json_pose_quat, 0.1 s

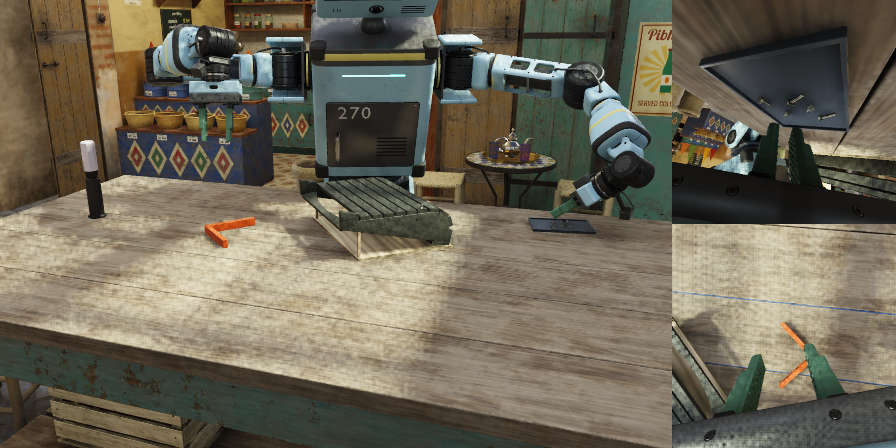R 485 -371 255, 26 0 -97, 0 -100 0, 44. L 376 460 37, -51 -57 -64, 75 -67 -1, 13. Base. Camera 1846 -86 498, -95 -1 -32, -1 100 -1
{"right": {"position": [0.485, -0.371, 0.255], "rotation": [0.001, 0.991, 0.000, 0.132], "gripper": 0.044}, "left": {"position": [0.376, 0.460, 0.037], "rotation": [0.170, 0.826, 0.371, -0.388], "gripper": 0.013}, "base": [0.000, 0.000, 0.000]}

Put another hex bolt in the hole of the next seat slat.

{"left": {"position": [0.375, 0.458, 0.031], "rotation": [0.172, 0.828, 0.366, -0.389]}}
